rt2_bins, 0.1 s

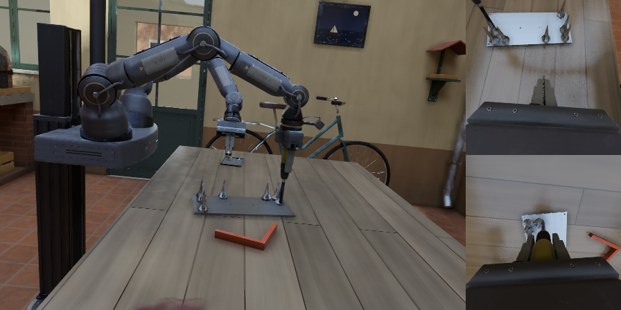R 651 -183 140, 0 0 -100, 17 -99 0, 35. L 461 27 123, -1 -61 -79, -100 0 1, 2. Base. Camera 482 -1251 415, 0 97 -23, 100 2 9

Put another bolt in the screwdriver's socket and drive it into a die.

0 128 128 128 128 128 128 254 128 128 128 128 128 128 254 128 128 128
